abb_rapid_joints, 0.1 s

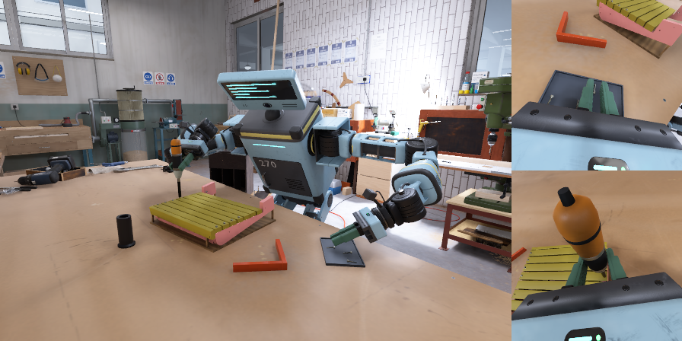R joints 107 31 -57 122 -147 96 61, 598 -113 943, 81 10 -57, 12 -99 0, 35. L joints 110 88 -92 90 -25 52 -91, 512 450 792, 46 -74 -50, -85 -53 -1, 13. Torso joints 266. Base. Camera 1240 719 1153, -78 -59 -22, -60 80 0
T_ROB_R: MoveAbsJ [106.5,31.2,-56.9,121.6,-146.6,96.4,60.6], vmax, fine, tool0;
T_ROB_R: g_MoveTo 34.6;
T_ROB_L: MoveAbsJ [109.7,88.5,-92.0,90.4,-24.7,52.1,-90.7], vmax, fine, tool0;
T_ROB_L: g_MoveTo 13.1;
Set_torso [265.8];
Set_base [0.0,0.0,0.0];

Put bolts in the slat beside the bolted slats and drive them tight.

T_ROB_R: MoveAbsJ [106.6,31.2,-56.8,121.6,-146.6,96.5,60.7], vmax, fine, tool0;
T_ROB_R: g_MoveTo 0.0;
